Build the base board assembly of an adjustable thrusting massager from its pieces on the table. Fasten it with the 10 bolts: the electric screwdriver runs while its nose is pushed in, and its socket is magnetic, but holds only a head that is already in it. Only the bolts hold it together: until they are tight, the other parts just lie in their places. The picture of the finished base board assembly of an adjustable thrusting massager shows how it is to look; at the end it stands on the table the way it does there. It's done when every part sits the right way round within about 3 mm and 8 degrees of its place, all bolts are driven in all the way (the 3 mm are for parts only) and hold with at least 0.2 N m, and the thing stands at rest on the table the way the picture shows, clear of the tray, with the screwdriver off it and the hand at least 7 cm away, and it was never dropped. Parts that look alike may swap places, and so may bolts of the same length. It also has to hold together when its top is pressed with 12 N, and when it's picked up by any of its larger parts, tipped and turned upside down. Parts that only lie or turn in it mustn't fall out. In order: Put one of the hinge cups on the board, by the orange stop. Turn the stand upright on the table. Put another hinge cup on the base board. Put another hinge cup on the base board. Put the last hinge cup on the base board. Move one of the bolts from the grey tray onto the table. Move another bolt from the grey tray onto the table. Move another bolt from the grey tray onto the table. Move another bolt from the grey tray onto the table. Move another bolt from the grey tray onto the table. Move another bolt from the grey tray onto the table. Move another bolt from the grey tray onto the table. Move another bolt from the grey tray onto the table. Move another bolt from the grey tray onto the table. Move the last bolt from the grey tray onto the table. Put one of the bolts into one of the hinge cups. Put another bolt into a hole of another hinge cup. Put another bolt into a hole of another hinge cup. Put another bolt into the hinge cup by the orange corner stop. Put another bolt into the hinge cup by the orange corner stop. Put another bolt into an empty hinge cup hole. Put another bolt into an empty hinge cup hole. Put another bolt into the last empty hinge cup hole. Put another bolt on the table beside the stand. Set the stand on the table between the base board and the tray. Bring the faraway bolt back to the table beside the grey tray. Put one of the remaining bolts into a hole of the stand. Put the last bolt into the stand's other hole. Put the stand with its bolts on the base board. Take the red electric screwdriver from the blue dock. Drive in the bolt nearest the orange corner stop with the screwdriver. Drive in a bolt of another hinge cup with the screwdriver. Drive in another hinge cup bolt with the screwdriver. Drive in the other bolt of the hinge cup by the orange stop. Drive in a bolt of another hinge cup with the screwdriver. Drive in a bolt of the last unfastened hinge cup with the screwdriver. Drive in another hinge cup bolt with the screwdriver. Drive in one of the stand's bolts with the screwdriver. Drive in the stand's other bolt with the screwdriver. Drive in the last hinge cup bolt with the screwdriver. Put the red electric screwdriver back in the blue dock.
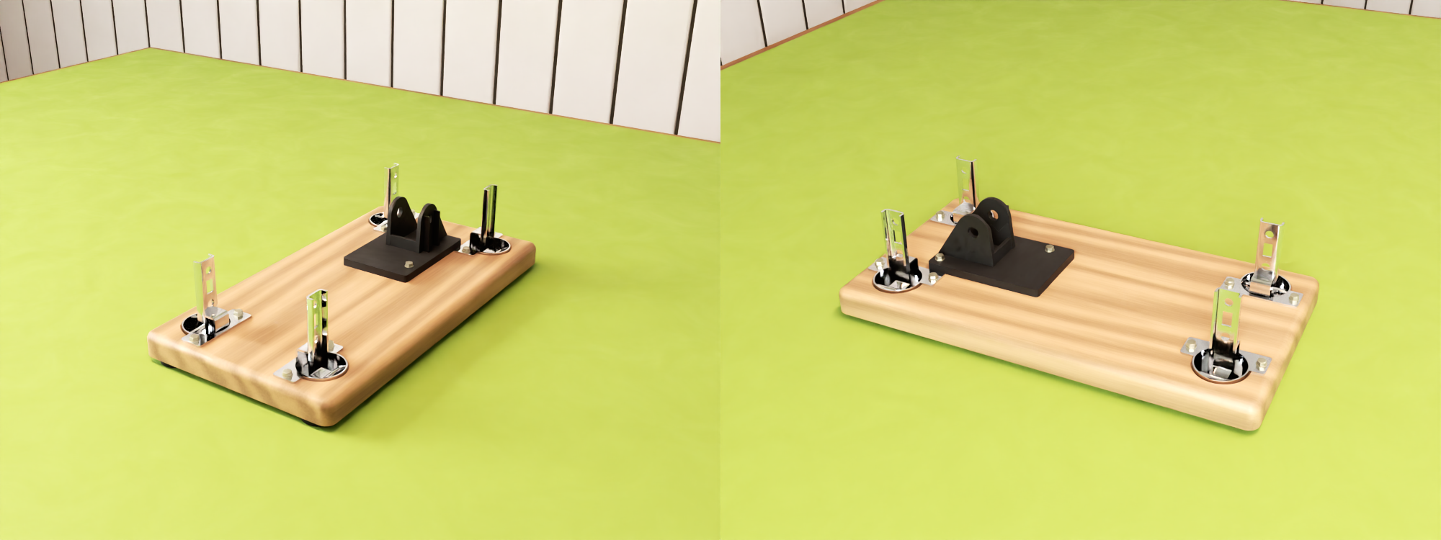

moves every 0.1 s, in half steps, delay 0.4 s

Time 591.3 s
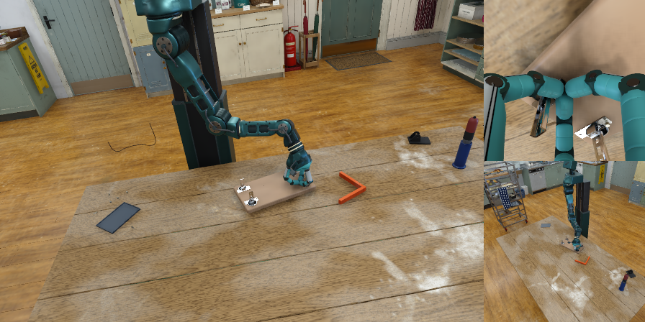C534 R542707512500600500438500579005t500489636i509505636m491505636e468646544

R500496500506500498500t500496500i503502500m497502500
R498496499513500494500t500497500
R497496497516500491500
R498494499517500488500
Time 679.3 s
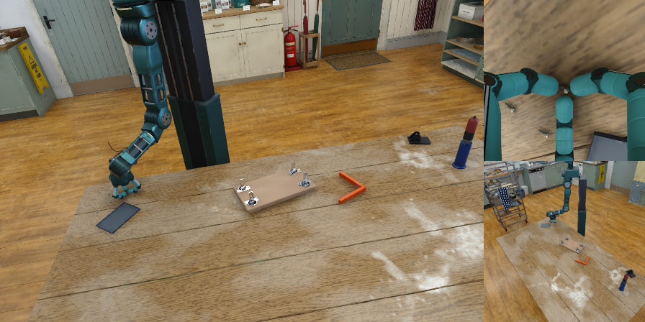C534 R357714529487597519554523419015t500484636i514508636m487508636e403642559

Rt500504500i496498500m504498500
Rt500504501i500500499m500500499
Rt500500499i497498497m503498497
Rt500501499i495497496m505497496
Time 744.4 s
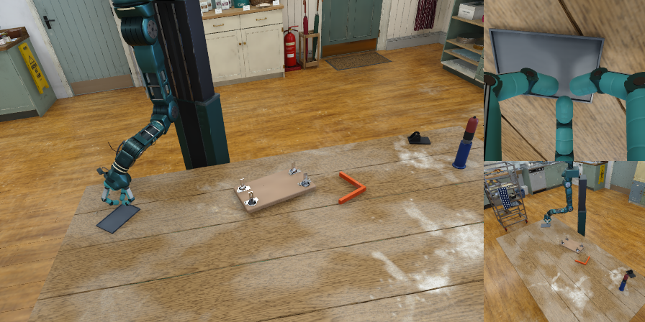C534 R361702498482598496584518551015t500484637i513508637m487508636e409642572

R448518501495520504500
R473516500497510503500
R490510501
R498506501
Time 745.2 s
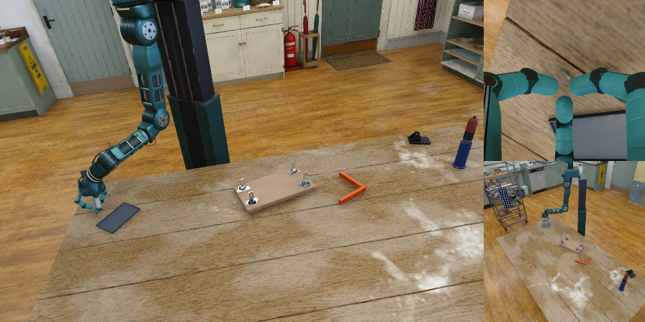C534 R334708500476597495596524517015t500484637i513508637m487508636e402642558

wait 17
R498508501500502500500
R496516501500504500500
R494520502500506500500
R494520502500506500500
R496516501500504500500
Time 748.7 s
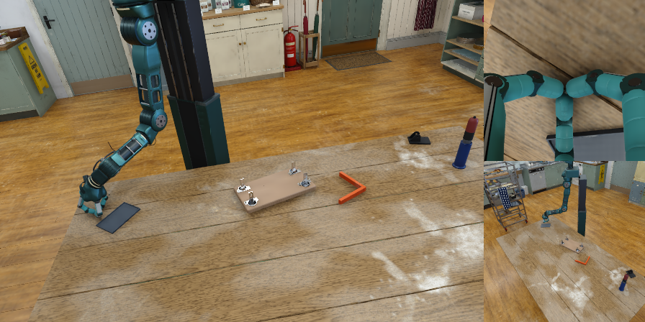C534 R333714500476597496596524512005t500490636i510505636m490506636e400642555

Rt500501498i494497496m506497496
hold
hold
Ri495497496m505497496
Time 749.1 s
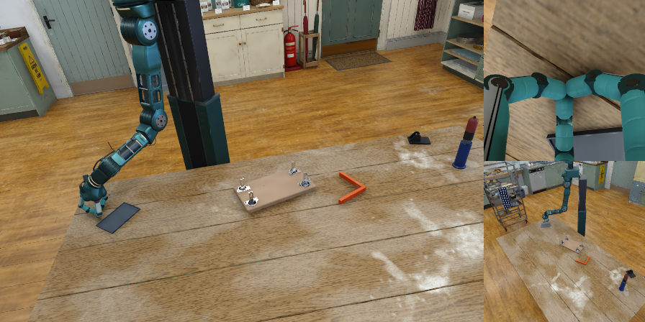C534 R333714500476597496596524512002t500493636i509505637m491505637e400642555

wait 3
R500498500t500501500i496498497m504498497
R500492500
R503486495501500496500t500500501i497498498m503498498
R504482486503498491500m502499498
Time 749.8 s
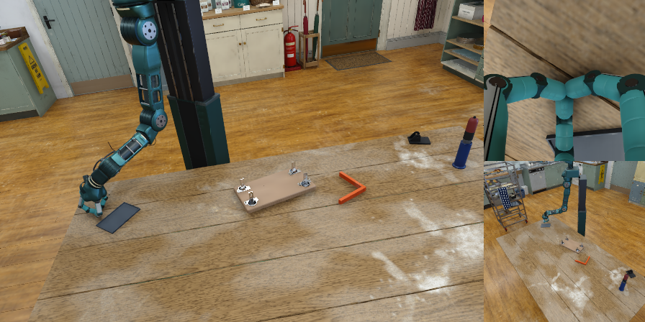C534 R333714500476597496596524512001t500493635i508505636m492505636e400642555

R509482468506494477500t500500499i498499498
R518480449508492464500
R521480433511488453500i499499499m501499499
R524480428510486449500
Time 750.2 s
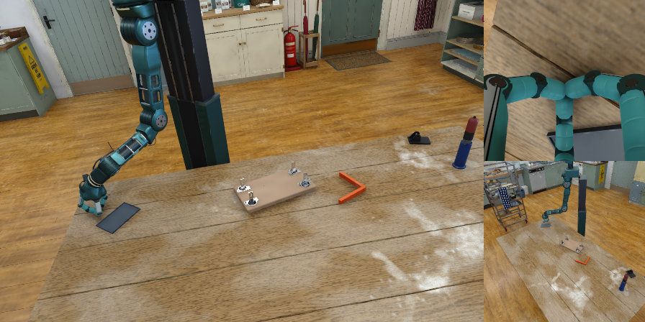C534 R333713500477597497597523512001t500493636i508505636m492505636e400642556

R519482440508490456500
R513488460503494470500
R507496481501496483500
R503504495t500501500
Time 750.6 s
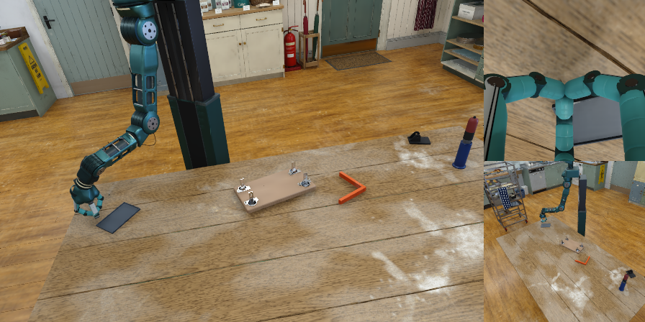C534 R337709490501600502598499519001t500492635i508504636m492505636e392638545

hold
R502504499
R500502500i498499499
Rm502499499
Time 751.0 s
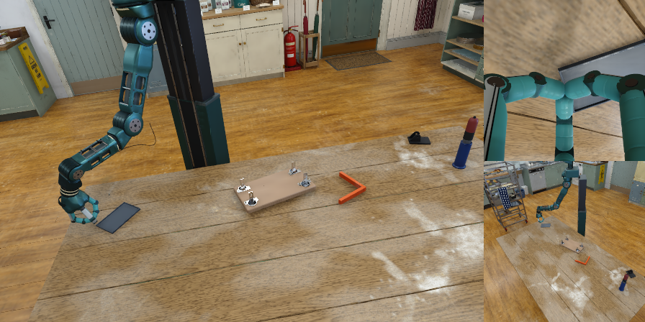C534 R341706480525597507593474524001t500492635i508505636m492505636e382632533

hold
hold
hold
hold
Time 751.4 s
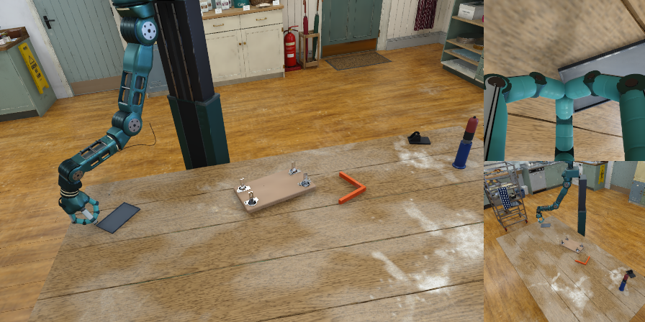C534 R341707480525597506593474524001t500492636i508505636m492505636e382632532

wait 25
R502502501t500502499i497498498m503498498
R507506504t500503498i496498497m504498497
R510510505
R512512505
R512512505
R512512505
R510512505
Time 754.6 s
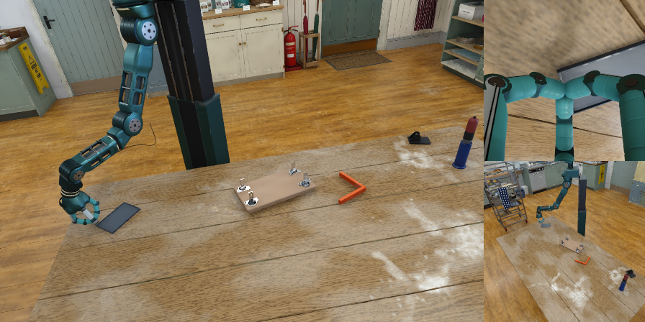C534 R342708481525597506593474524001t500492636i508504636m492504636e382632533

R507510502
R502508501
hold
R500508500
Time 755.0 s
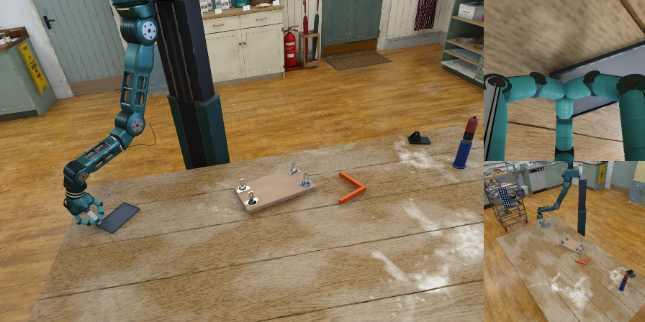C534 R344710482525597506593474525001t500492636i508504636m492504636e384633534

R498508499
hold
R496506501
R496504501
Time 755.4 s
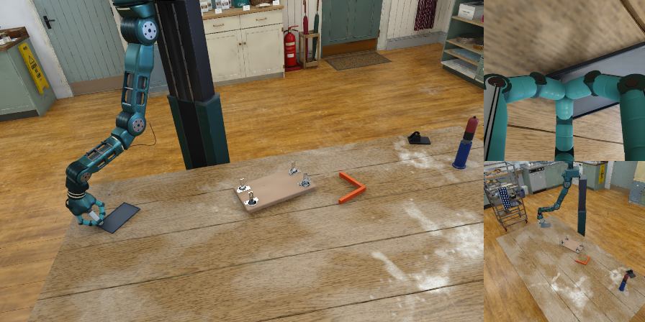C534 R345711482525597506594474525001t500492635i508505636m492505636e384633534

R496502501
R496502499
R496500499501500502500
R496498499498500507500
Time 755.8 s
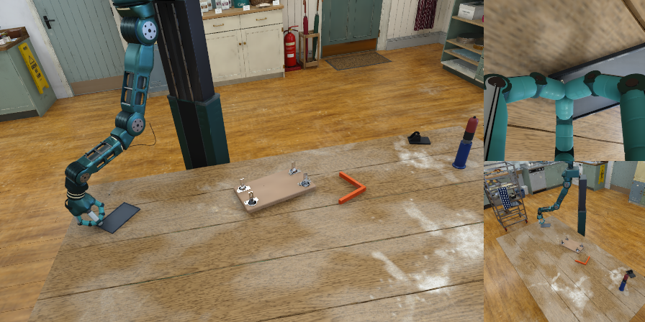C534 R344711482525597506594474525001t500492635i508505635m492505635e384633534

R496498499497500511500
R496498499496500516500
R498498499494500521500
R500500500494500523500
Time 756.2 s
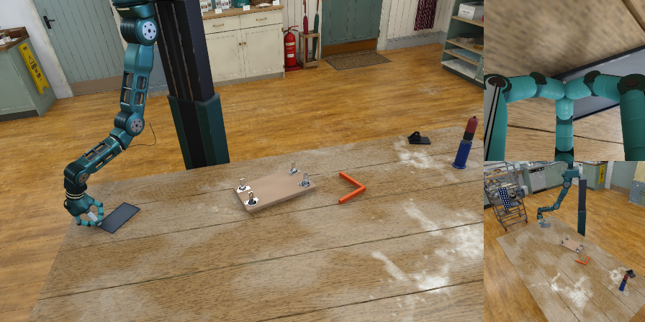C534 R343711482525597506594475524001t500492636i508504635m492505635e383633534

R498500501494500523500
R498500499495500525500
R500502500494500527500
R502502501492500530500
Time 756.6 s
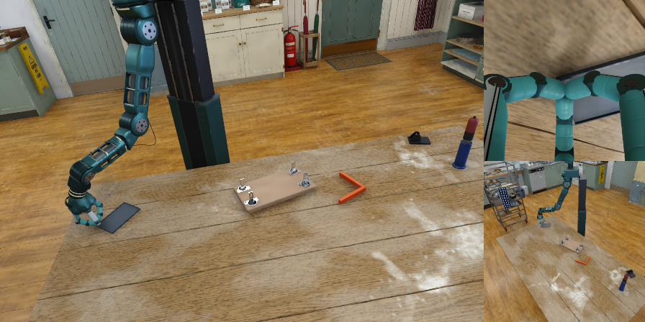C534 R342711481513599503596486525000t500492636i508504636m492505636e388635537

R502502501491500532500
R502502499491500532500
R500502500491500532500
R500502500493500525500
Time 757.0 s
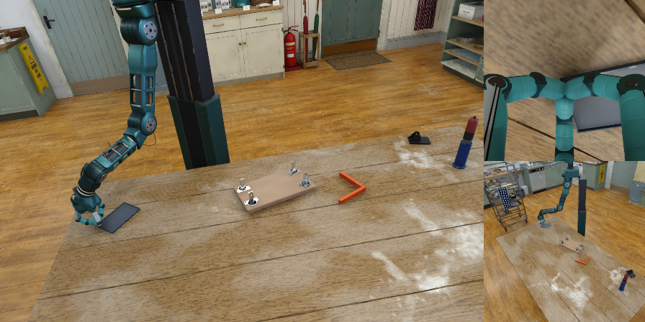C534 R342711481495600499597506525001t500492636i508504636m492505636e393638542

R500502500498498513500
R500502500502500499500
R498502501504500484500
R498502501507500475500
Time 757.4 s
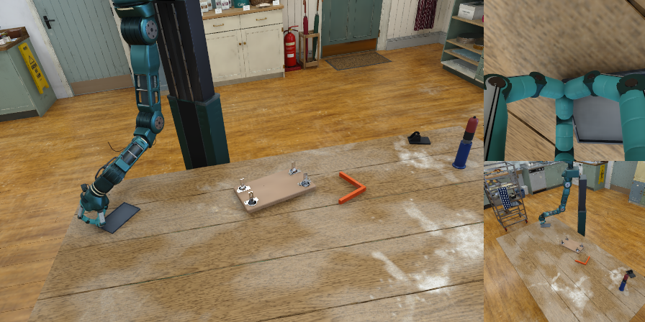C534 R341711481471595492592530524000t500492636i508504635m492504635e399640547

R498502501508500470500
R498502501508500470500
R498502501508500472500
R498502499506500473500
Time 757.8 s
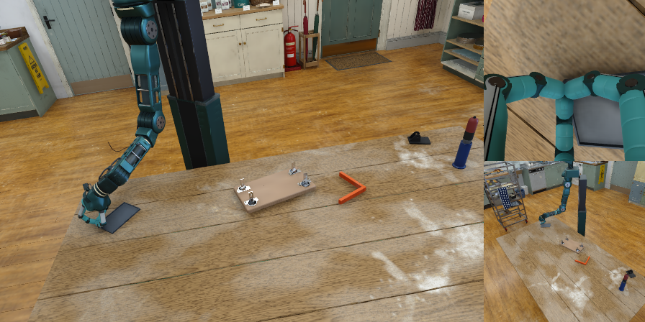C534 R341711481470595492592531524001t500492636i508504635m492504635e399640547

R500502500506500473500
R500500500506500477500
R500498500505500488500
R500494500
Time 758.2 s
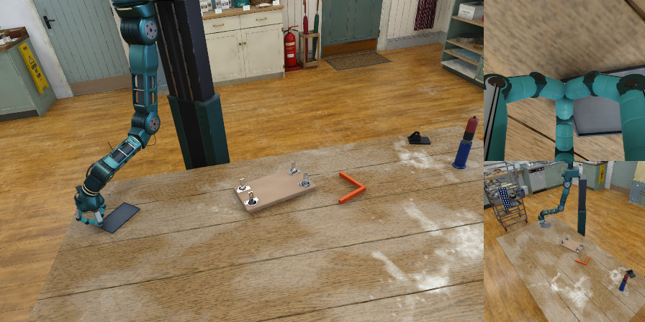C534 R342711481491600498596509526001t500492636i508504636m492505636e395639543

R500490500500500500500
R500488500
R499490496
R497492490
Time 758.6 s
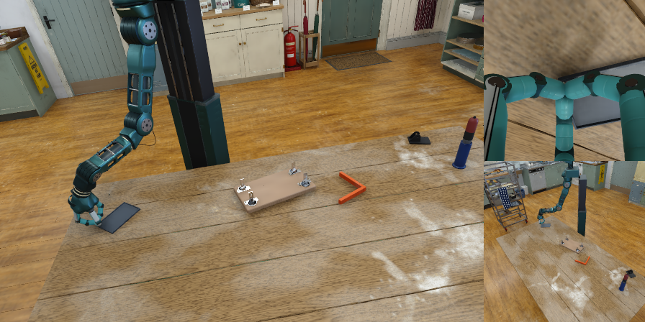C534 R342711481506600502596493526001t500492636i508504636m492505636e390636539

R495494483
R493496483
hold
R499498498
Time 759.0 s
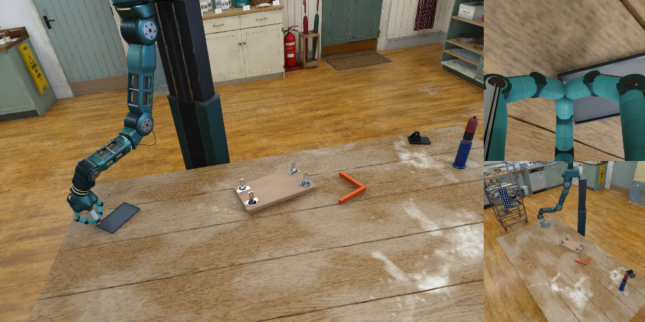C534 R342709481507600502596493526001t500492636i508504636m492504636e390637539

hold
hold
hold
hold
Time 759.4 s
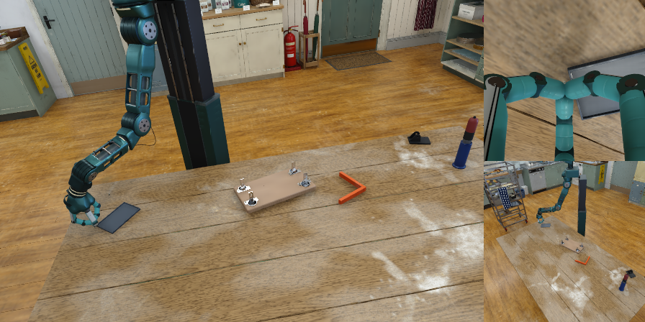C534 R341708478506600502596493526001t500492636i508504636m492504636e389635536

hold
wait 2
Rt500502499i497498498m503498498
hold
Ri497499499m503498499
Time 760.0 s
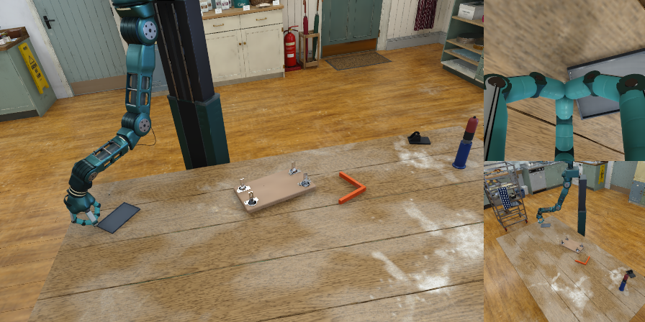C534 R341708478506600502596493526001t500492636i508504636m492504636e389635537

Rm502499499
Ri498499499
Rt500501499
hold
hold
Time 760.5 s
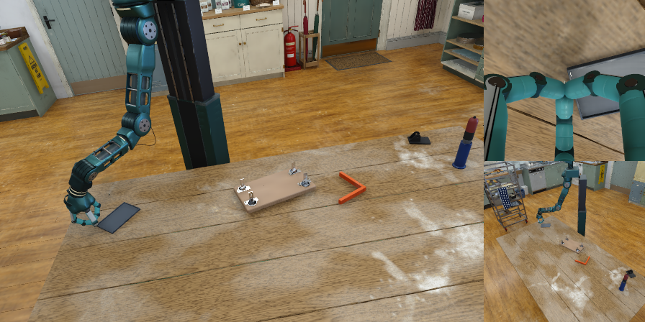C534 R341708478506600502596493526000t500492636i508504636m492504636e389635537

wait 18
R504500501
R515498502500496500500
R534492502498490501500
R552488501498486501500
R565486501500484500500
R571486501500482500500
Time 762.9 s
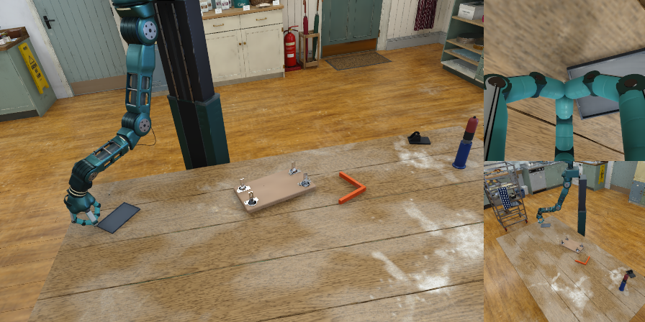C534 R341708478507600502596493526000t500492636i507504636m492504636e389635537

R577486500498480501500
R579486499498478501500
R580486503499478498500
R579486505499480498500
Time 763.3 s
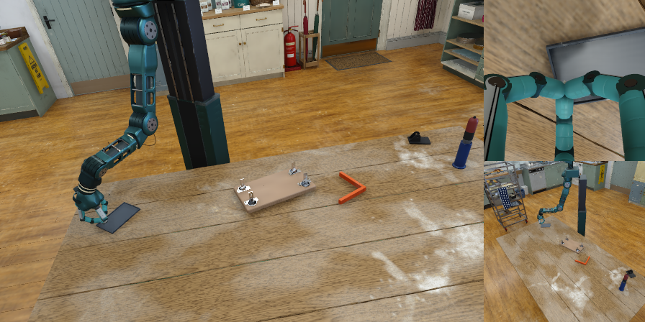C534 R352706479506600502594494535000t500492636i507504636m492504636e395638542

R579486505498480501500
R578486503498480501500
R580484503499480498500
R580484501499478498500
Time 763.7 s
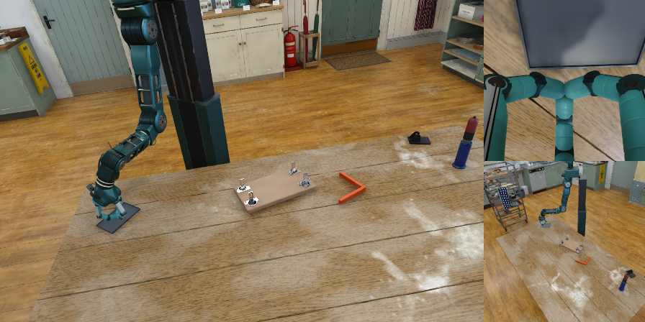C534 R369702479505600501587495549000t500492636i507504636m492504636e402641549

R578482502500478500500
R578480502498480501500
R580484501498480499500
R582486500499480498500
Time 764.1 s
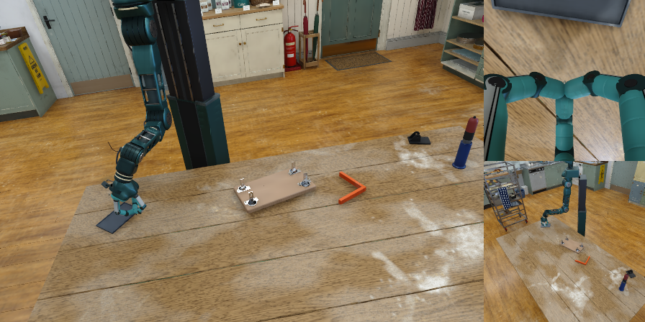C534 R386699480504600501578496562000t500492636i507504636m492504636e406642556

R580484501500480500500
R580484501500478500500
R580486501500478500500
R578486502500480500500
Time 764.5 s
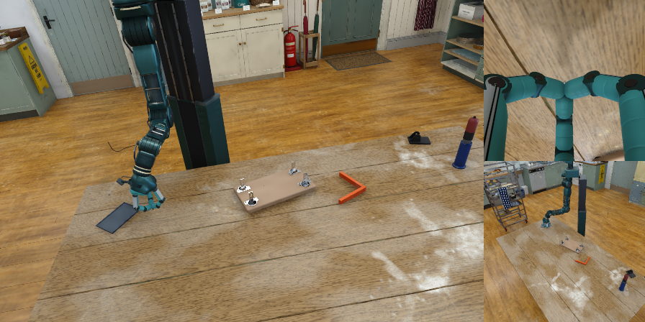C534 R404695480503600500568498574000t500492636i507504636m492504636e408642558

R580486501500480500500
R582484502499480498500
R580484503499480498500
R580486503500478500500
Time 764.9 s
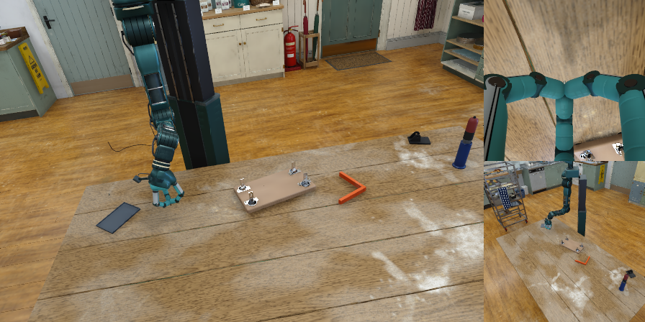C534 R421692480502600500555499584000t500492636i507504636m492504636e410642557

R580484501500478500500
R580482501500478500500
R578482503500480500500
R576484504500480500500
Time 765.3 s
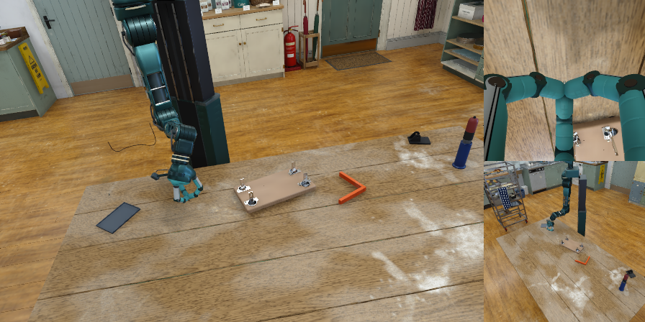C534 R439688481501600500542500591000t500492636i507504636m492504636e414641554

R572484503500482500500
R561486502500484500500
R540490502500488500500
R519494501
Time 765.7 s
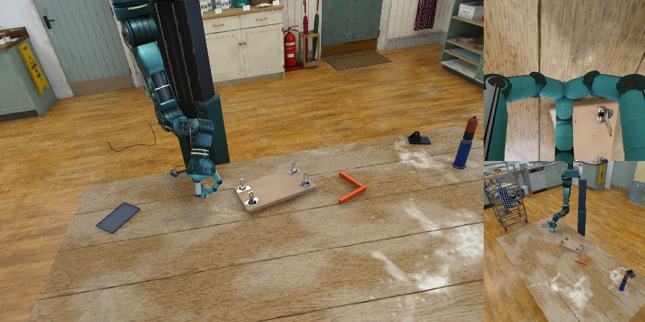C534 R456685481500600500526500597000t500492636i507504636m492504636e420640549

R506498500
hold
hold
hold
